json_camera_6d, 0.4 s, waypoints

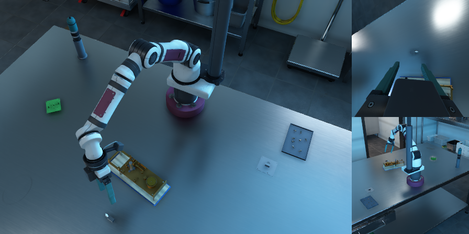R -223 248 1039, 8 79 60, -62 -44 65, 61. Camera 1128, 0 -58 -82
{"arm": {"position": [-0.223, 0.248, 1.039], "rotation": [-0.782, 0.424, -0.458, -0.619, -0.438, 0.652], "gripper": 0.061}}

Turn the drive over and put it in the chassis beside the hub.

{"arm": {"position": [-0.228, 0.295, 1.054], "rotation": [-0.569, 0.530, -0.629, -0.817, -0.454, 0.356], "gripper": 0.061}}
